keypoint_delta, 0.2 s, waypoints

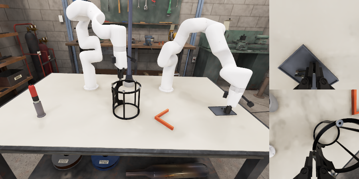R -81 326 825, 1 100 0, 47 0 -88, 7. L 635 526 747, 0 100 0, -60 0 -80, 7. Camera 559, 1 46 89, 100 -3 0

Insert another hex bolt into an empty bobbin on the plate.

R500500500503500494497500506 L494500505497500496502500503
